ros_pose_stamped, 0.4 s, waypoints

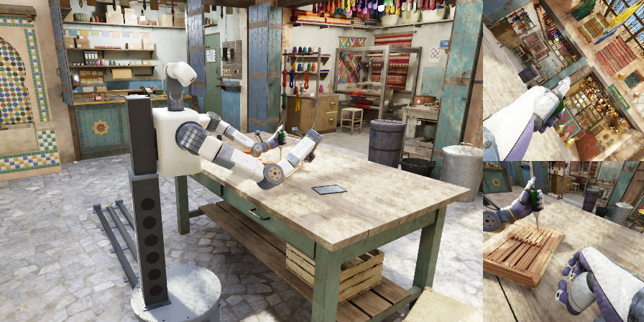R 660 -61 112, -29 41 -87, 82 57 0, 1, tips 17 35 106, 18 59 108, 6 43 74, -10 40 66, -21 39 60. L 780 209 195, 77 -59 22, -57 -80 -17, 0, tips 67 -94 79, 21 -45 88, 5 -38 81, -11 -35 76, -28 -44 78. Base. Camera -284 -1452 609, 39 88 -28, 91 -41 -1
right_pose: {position: {x: 0.6604, y: -0.0611, z: 0.1122}, orientation: {x: -0.447, y: -0.856, z: -0.119, w: 0.229}}
right_gripper: {position: 0.0015}
right_thumb: {thumb_x: 0.0174, thumb_y: 0.0347, thumb_z: 0.1062}
right_index: {index_x: 0.0182, index_y: 0.0592, index_z: 0.1076}
right_middle: {middle_x: 0.0063, middle_y: 0.0431, middle_z: 0.0736}
right_ring: {ring_x: -0.0096, ring_y: 0.0400, ring_z: 0.0657}
right_little: {little_x: -0.0214, little_y: 0.0395, little_z: 0.0596}
left_pose: {position: {x: 0.7796, y: 0.2091, z: 0.1950}, orientation: {x: 0.570, y: -0.253, z: 0.759, w: 0.185}}
left_gripper: {position: 0.0000}
left_thumb: {thumb_x: 0.0675, thumb_y: -0.0944, thumb_z: 0.0789}
left_index: {index_x: 0.0214, index_y: -0.0452, index_z: 0.0875}
left_middle: {middle_x: 0.0049, middle_y: -0.0382, middle_z: 0.0806}
left_ring: {ring_x: -0.0115, ring_y: -0.0349, ring_z: 0.0762}
left_little: {little_x: -0.0285, little_y: -0.0444, little_z: 0.0776}
base: {forward: 0.0000, left: 0.0000, turn_left: 0.000}

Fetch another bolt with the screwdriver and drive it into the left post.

right_pose: {position: {x: 0.6600, y: -0.0613, z: 0.1127}, orientation: {x: -0.450, y: -0.855, z: -0.121, w: 0.229}}
right_gripper: {position: 0.0011}
right_thumb: {thumb_x: 0.0175, thumb_y: 0.0354, thumb_z: 0.1063}
right_index: {index_x: 0.0180, index_y: 0.0591, index_z: 0.1084}
right_middle: {middle_x: 0.0062, middle_y: 0.0432, middle_z: 0.0738}
right_ring: {ring_x: -0.0096, ring_y: 0.0400, ring_z: 0.0658}
right_little: {little_x: -0.0214, little_y: 0.0395, little_z: 0.0597}
left_pose: {position: {x: 0.7786, y: 0.2089, z: 0.1905}, orientation: {x: 0.573, y: -0.248, z: 0.758, w: 0.187}}
left_thumb: {thumb_x: 0.0640, thumb_y: -0.0950, thumb_z: 0.0802}
left_index: {index_x: 0.0215, index_y: -0.0449, index_z: 0.0835}
left_middle: {middle_x: 0.0050, middle_y: -0.0399, middle_z: 0.0772}
left_ring: {ring_x: -0.0107, ring_y: -0.0364, ring_z: 0.0729}
left_little: {little_x: -0.0286, little_y: -0.0449, little_z: 0.0765}
base: {forward: 0.0000, left: 0.0001, turn_left: 0.000}
